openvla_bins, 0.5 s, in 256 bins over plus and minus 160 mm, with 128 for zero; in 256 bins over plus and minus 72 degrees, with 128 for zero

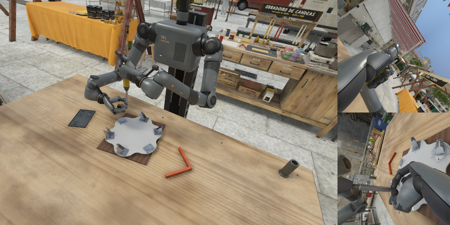R -222 -45 885, 98 -12 16, 17 91 -38, 0, tips 18 40 107, 24 53 108, 6 44 68, -13 41 61. L -211 -255 786, -28 -74 61, 91 0 41, 0, tips 70 -93 79, 24 -41 74, 6 -39 72, -13 -35 68. Camera 690, 11 -77 -63

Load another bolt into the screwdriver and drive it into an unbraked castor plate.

132 129 127 128 128 128 0 128 128 128 128 128 128 128 128 128 128 128 128 128 128 128 128 128 127 0 128 128 128 128 128 128 128 128 127 128 128 128
